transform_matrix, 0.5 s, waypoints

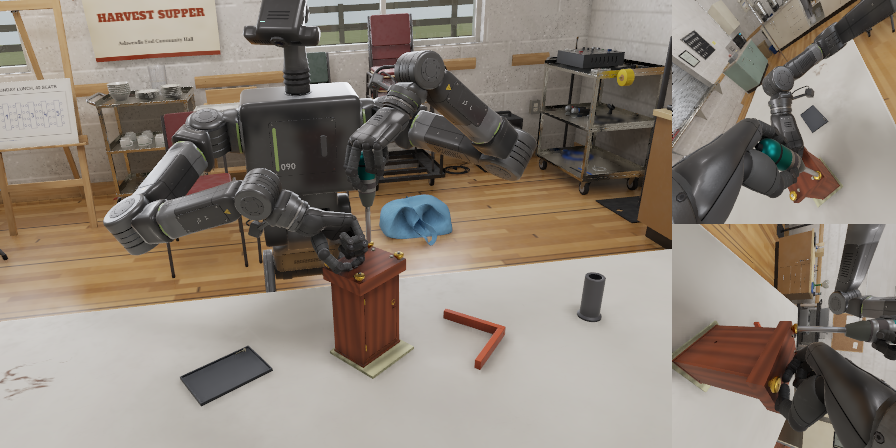R 498 53 195, 58 40 -71, -57 82 0, 0, tips 17 39 106, 19 56 107, 6 43 72, -10 41 64, -21 39 58. L 408 98 331, 3 -4 -100, -46 88 -5, 22, tips 20 -30 123, 23 -68 125, 4 -66 124, -10 -43 55, -22 -42 51. Base. Camera 1331 -71 654, -91 10 -40, 13 99 -5
right matrix: -0.584 -0.570 0.578 0.498 -0.401 0.822 0.404 0.053 -0.705 0.004 -0.709 0.195; gripper: 0.000; thumb: 0.017 0.039 0.106; index: 0.019 0.056 0.107; middle: 0.006 0.043 0.072; ring: -0.010 0.041 0.064; little: -0.021 0.039 0.058
left matrix: -0.886 -0.464 0.026 0.408 -0.464 0.885 -0.040 0.098 -0.004 -0.048 -0.999 0.331; gripper: 0.022; thumb: 0.020 -0.030 0.123; index: 0.023 -0.068 0.125; middle: 0.004 -0.066 0.124; ring: -0.010 -0.043 0.055; little: -0.022 -0.042 0.051
base: 0.000 0.000 0.000

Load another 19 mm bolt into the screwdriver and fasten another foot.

right matrix: -0.586 -0.570 0.576 0.499 -0.406 0.822 0.400 0.052 -0.701 0.001 -0.713 0.189; thumb: 0.018 0.038 0.106; index: 0.019 0.056 0.108; middle: 0.006 0.044 0.071; ring: -0.010 0.040 0.063
left matrix: -0.885 -0.465 0.022 0.408 -0.466 0.884 -0.041 0.098 -0.001 -0.047 -0.999 0.331; gripper: 0.007; thumb: 0.014 -0.056 0.114; index: 0.022 -0.053 0.121; middle: 0.006 -0.054 0.120; ring: -0.011 -0.042 0.056; little: -0.021 -0.042 0.051
base: 0.000 0.000 0.001
